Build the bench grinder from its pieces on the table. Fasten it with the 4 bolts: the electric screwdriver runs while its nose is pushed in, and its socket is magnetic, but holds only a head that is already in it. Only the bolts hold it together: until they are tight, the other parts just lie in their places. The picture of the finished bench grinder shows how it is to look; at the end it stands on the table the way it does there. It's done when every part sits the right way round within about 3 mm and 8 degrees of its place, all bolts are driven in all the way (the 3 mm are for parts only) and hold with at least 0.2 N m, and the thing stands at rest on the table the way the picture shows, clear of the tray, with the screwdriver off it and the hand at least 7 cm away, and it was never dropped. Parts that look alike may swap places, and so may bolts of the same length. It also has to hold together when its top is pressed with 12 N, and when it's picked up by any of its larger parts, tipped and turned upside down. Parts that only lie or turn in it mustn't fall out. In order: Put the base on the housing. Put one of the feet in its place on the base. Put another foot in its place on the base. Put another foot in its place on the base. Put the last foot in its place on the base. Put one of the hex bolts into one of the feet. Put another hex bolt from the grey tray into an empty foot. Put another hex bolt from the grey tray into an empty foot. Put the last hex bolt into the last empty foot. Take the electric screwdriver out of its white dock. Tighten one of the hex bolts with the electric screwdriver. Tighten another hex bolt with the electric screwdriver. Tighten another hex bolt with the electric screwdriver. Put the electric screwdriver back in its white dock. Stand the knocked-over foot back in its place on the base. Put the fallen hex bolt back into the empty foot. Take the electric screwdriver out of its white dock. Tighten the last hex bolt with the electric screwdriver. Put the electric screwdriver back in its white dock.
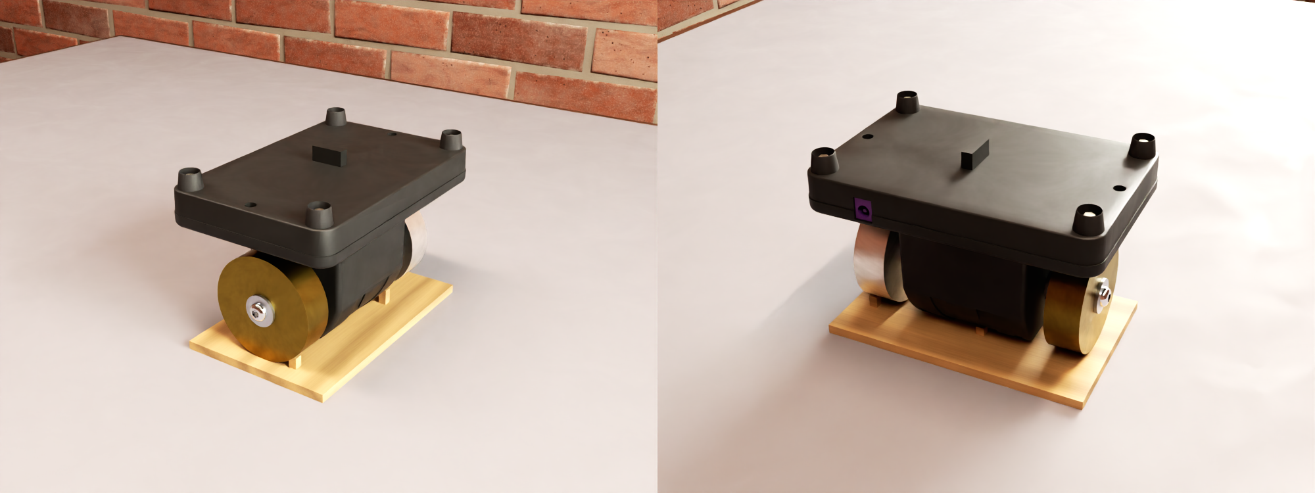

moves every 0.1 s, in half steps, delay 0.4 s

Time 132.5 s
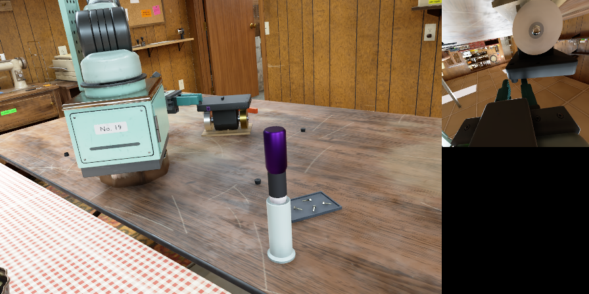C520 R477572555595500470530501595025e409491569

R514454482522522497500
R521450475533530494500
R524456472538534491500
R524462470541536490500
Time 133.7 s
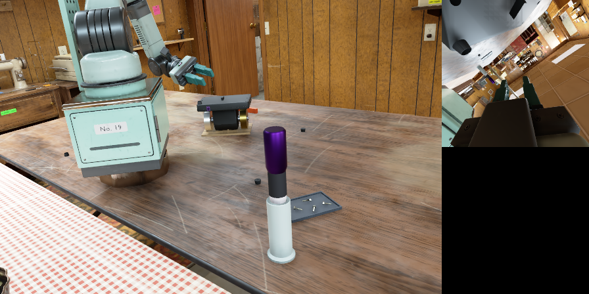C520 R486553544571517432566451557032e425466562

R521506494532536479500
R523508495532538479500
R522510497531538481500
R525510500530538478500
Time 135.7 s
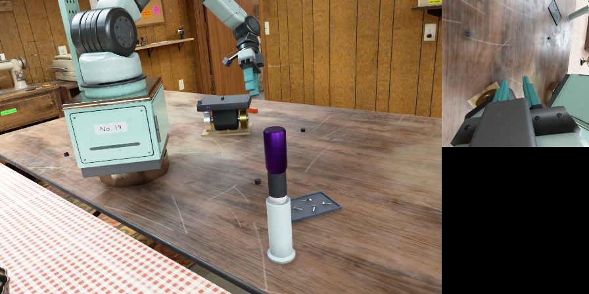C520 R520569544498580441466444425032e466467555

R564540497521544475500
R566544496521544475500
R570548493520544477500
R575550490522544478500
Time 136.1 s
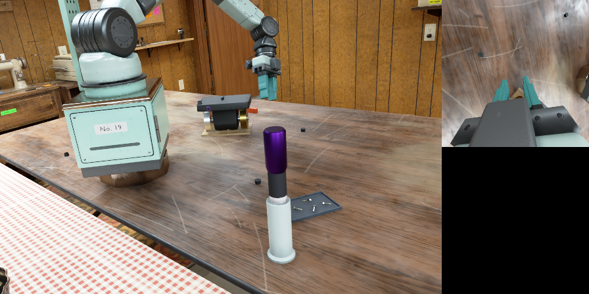C520 R533576546496589455434464434032e476472552

R564550491519538481500
R546548494513528485500
R526540498507516492500
R511528497503506497500
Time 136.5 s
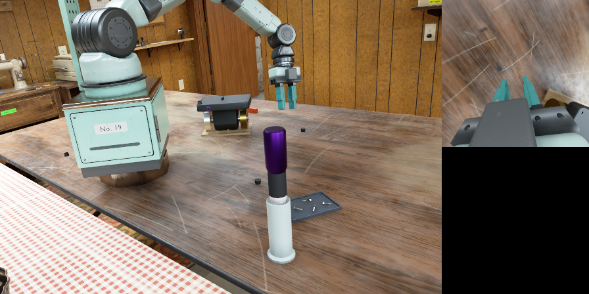C520 R550587545500596472409488461032e486479549

R502518501
hold
hold
hold
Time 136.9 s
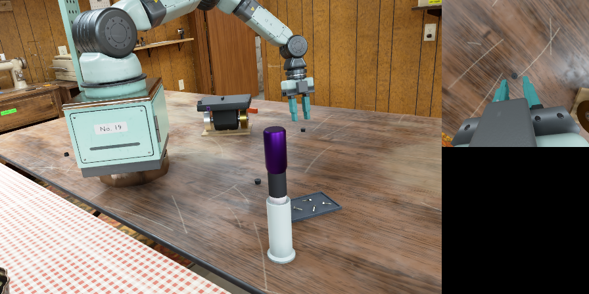C520 R559596543504598479402499478032e493487545

hold
hold
hold
hold
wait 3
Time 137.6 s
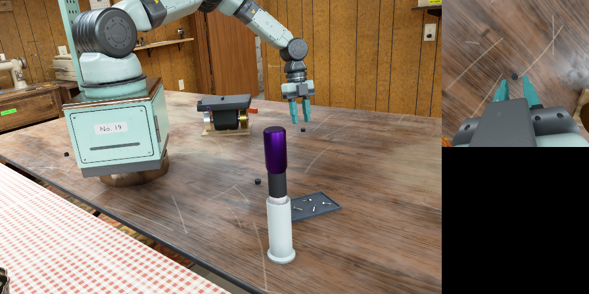C520 R559598543504598480402500478032e494489545

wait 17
R500500500500500500495
R500502500
R500506500
R500510500
R502512501
R503514499
R501516498
R500516500
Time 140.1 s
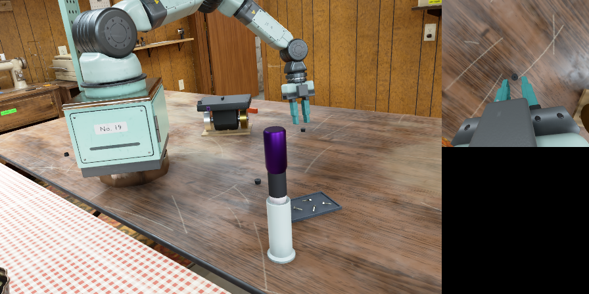C520 R559598543504598480402500478027e494489545

R500514500
R500510500
R500506500
hold
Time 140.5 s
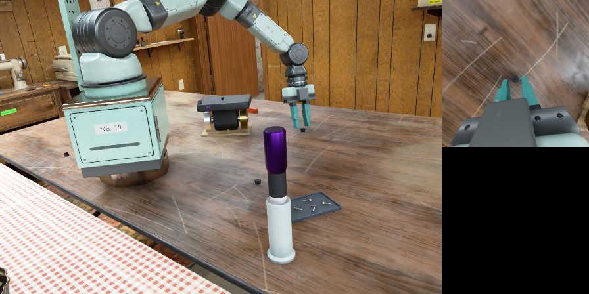C520 R559602543504598480402500478027e495492545

R500500500500500500483
R500500500
hold
hold
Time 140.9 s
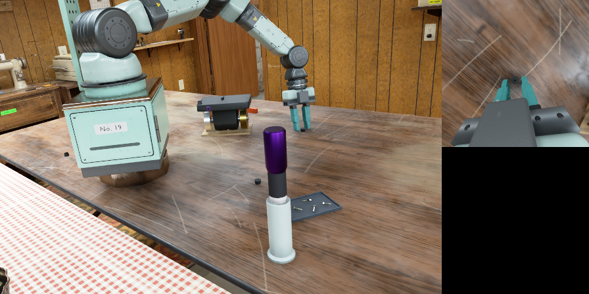C520 R559604543504598480402500478027e495493545

hold
R500500500500500500494
hold
hold
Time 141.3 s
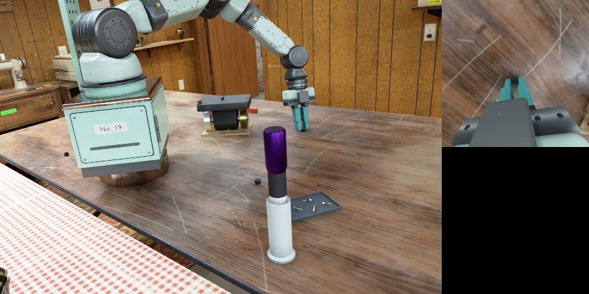C520 R559604543504598480402500478015e495493545

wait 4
R500500500504500499500
R500498500510500501500
R500498500520500504500
R500496500531500508500e536466447
R500494500543500510500
R500492500549500512500
R501492498553500513500
R503494499555500511500
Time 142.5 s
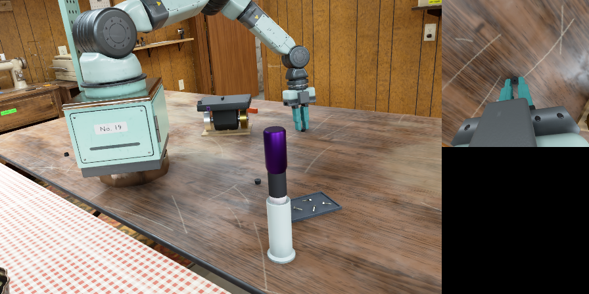C520 R559603543504599485402500478015e498490541

R501496498555500511500
R499496497555502511500
R500496500555500511500
R501496498555500511500
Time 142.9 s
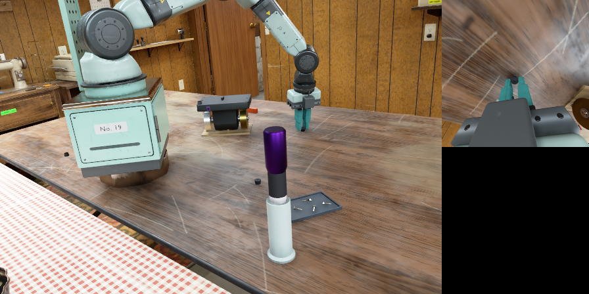C520 R559602543494597522402500478015e510483521

R501498496553500511500
R501500496551500512500
R501500498539500508500
R501500498525500506514
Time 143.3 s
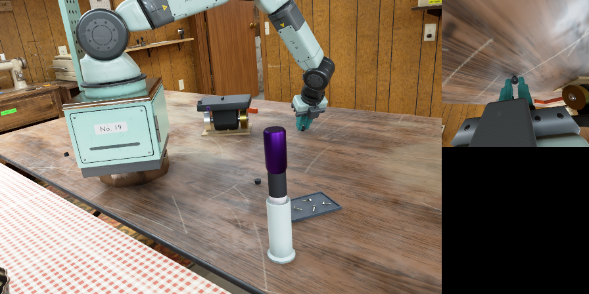C520 R559601543487580558402500478015e519489495

R500502500514500502512
hold
R500500500
hold
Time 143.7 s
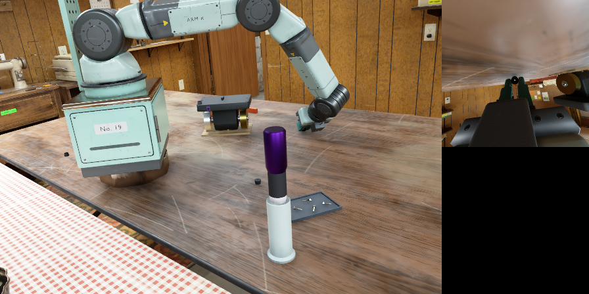C520 R559601542482556581402500478015e523505479

R498500499496500501500
R498500499490500499500
R499500502478500495500
R499498502466500493500
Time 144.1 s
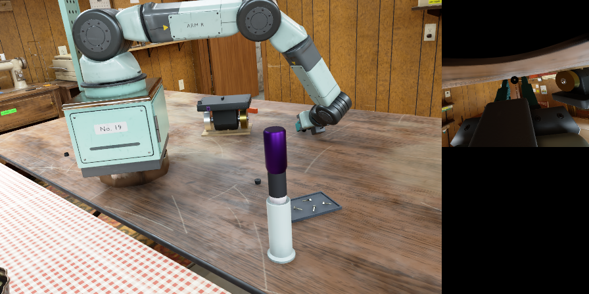C520 R559601542481548585402501478027e523508477

R497498503457500490500
R497500503451500490500
R497504503449500490500
R499504502449500490500
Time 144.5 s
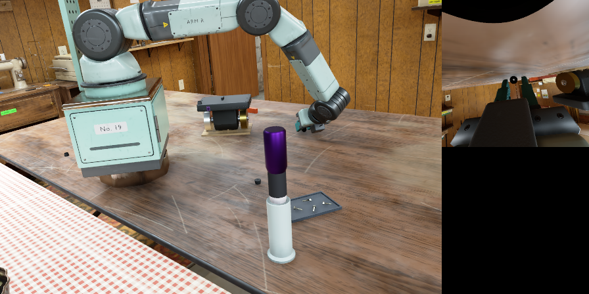C520 R559601542482556581402500478027e522503479

R501504504447500489500
R501504504447500489500
R501504504449500488500
R501506503449500488500
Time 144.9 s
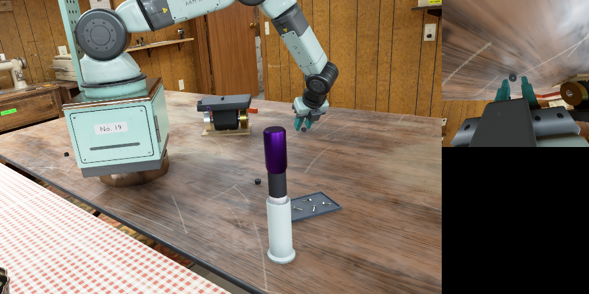C520 R559601543487581557402500478027e519488495

R501506504451498490500
R499506504456500492500
R500504500469500492500
R500502500480500496500
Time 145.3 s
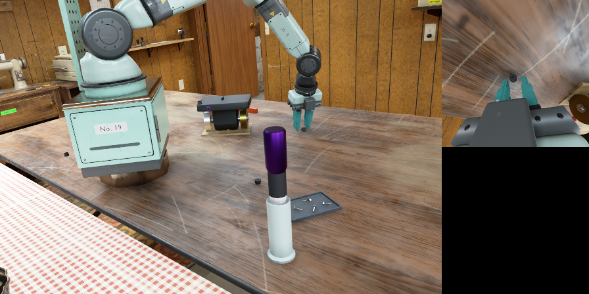C520 R559602544495597523402500479027e510483520

R501502498490500499500
R499502502
R500500500498500499500
hold
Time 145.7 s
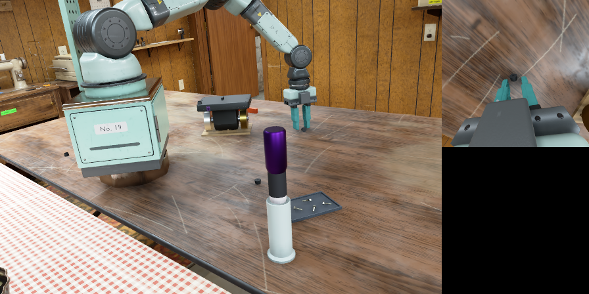C520 R559603544501600494402500478027e499488539

hold
hold
hold
hold
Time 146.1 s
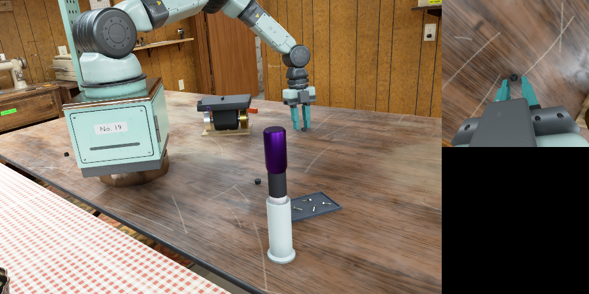C520 R559603544503599487402500478027e497490542

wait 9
R500502500
R500504500
R501506498
R501506498
hold
R502502501
R502500501500500500483
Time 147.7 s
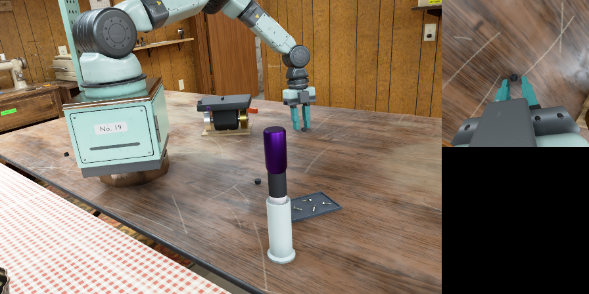C520 R559603544503599487402500478027e497490542

hold
hold
hold
hold
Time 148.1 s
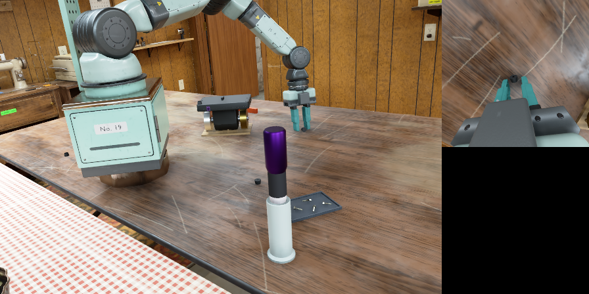C520 R559604544503599487402500478027e498491542

R500500500500500500495
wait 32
R500492500
R500480500
R496466501506500502500
R489456503511498504500
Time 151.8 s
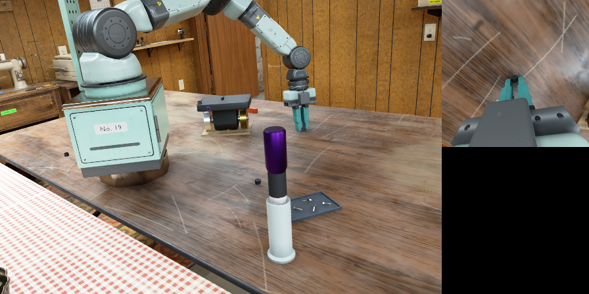C520 R559604544503599487402500478015e498491542

R479456508524498510500
R464460514537496514500e521432435
R455462515547496517500
R453464516548496520500
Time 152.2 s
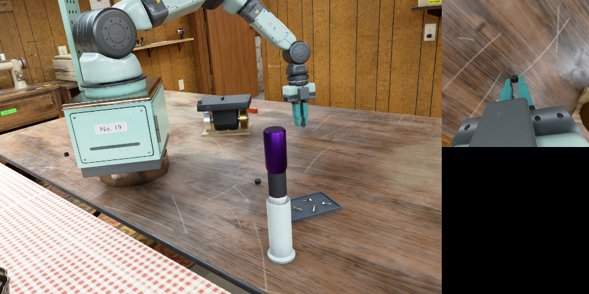C520 R559599544502599490402500478015e497487541

R452462512550496520500
R450464511551494518500
R451462509551494517500
R451462507551496517500
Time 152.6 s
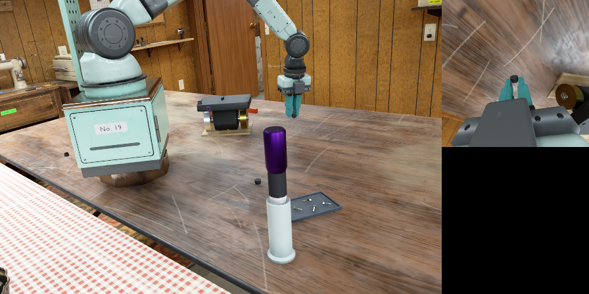C520 R550590547491598518403496475015e501473528

R451462507551496518500
R452462506551496518500
R450464505553498517500e523528423
R451466503553498517500
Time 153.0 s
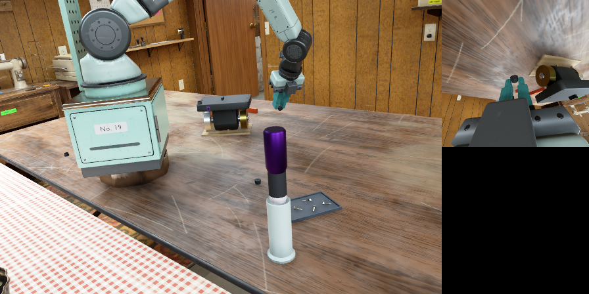C520 R540582549478583551405494469015e508466506

R453468502551498517500
R456470500550498514500
R454468498550498514500
R457470497550498514500
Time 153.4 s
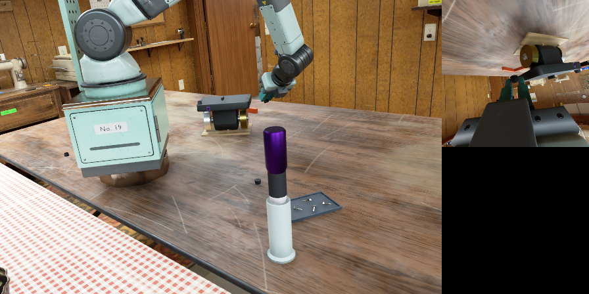C520 R530575550469559575406494465015e513469488

R465486497540500513500
R475504498529500509500
R487516500
R496522499504500501500
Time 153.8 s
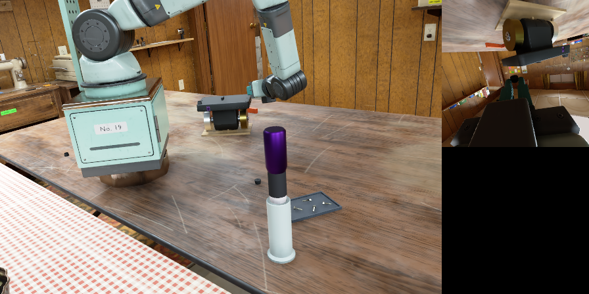C520 R520568550463523590407498462015e517480474

R499516497
hold
hold
hold
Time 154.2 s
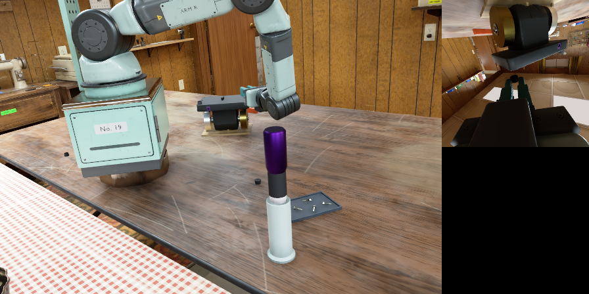C520 R515568550462500592408500462015e520492468

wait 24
R499502502
hold
R499504502
R498506499
R498506499
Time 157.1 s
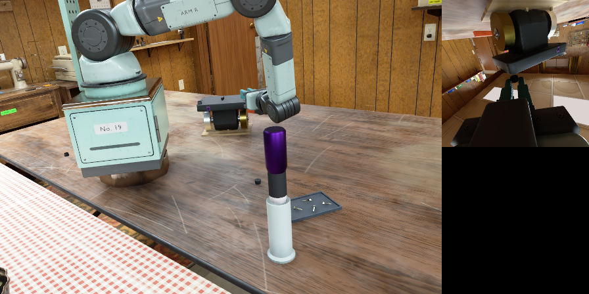C520 R515569550462500592408500462015e520494468

R498504499
R500504500
R500504500
R500504500
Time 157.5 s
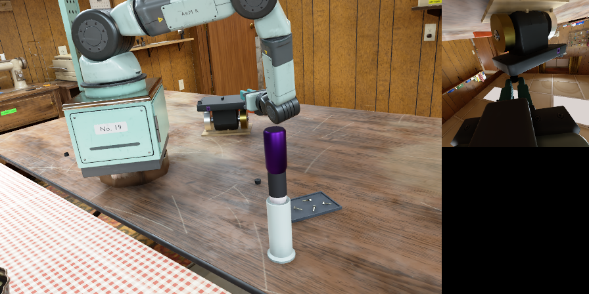C520 R514570550462500592408500462015e521495468

R500502500500500500514
R500502500500500500511
hold
R500500500
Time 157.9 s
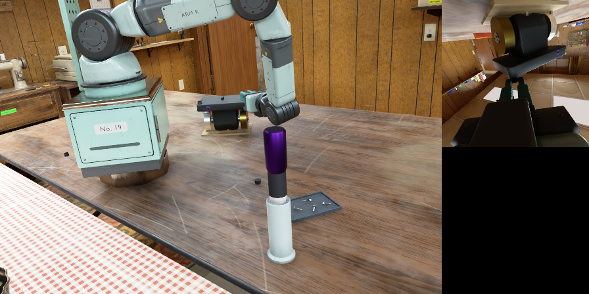C520 R514571550462500592408500462015e521496468

hold
hold
hold
hold
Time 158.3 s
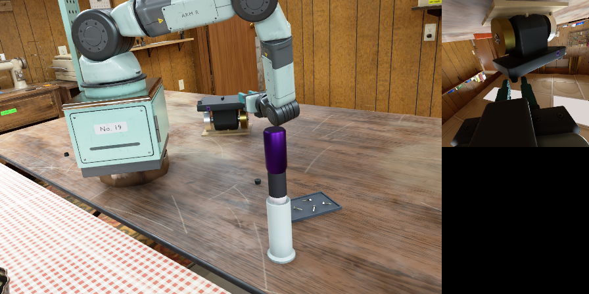C520 R514572550462500592408500462026e521496468

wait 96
R500490500
R501480498500500500507
R505478485495494496500
R510484470486484491500
R519498447478474484500
R527512431473466481500
R530520421469462478500
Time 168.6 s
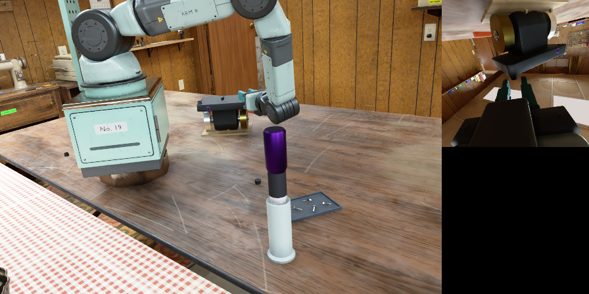C520 R514570550462500592408500462026e520494468

R527522423468462475500
R525522424470464476500
R521520423473462472500
R515520421474462471500
